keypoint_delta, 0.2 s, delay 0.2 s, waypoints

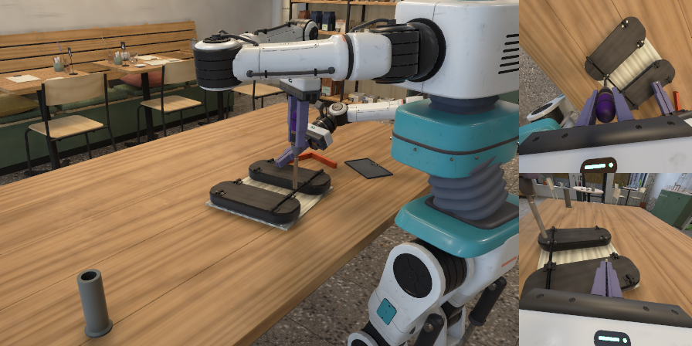R 65 499 1227, -74 45 -50, -55 1 83, 2. L 95 359 1033, -1 100 0, -37 0 93, 32. Base. Camera 565, 0 40 92, 100 0 0

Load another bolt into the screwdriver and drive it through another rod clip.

R501512499498500505503500498 L500499500512500470488500530 B500500500
